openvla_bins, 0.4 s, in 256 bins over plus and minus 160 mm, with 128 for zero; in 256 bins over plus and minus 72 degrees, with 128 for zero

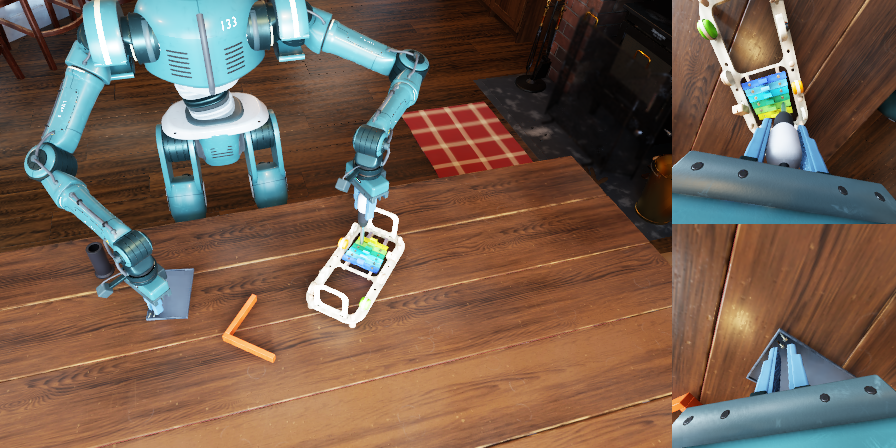R -426 195 1253, -2 69 72, -78 -46 42, 11. L 69 -37 1301, -3 69 72, -55 -62 57, 34. Base. Camera 1074, 2 -69 -72

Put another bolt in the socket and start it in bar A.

128 133 133 128 128 128 26 128 128 128 128 128 128 0 128 128 128
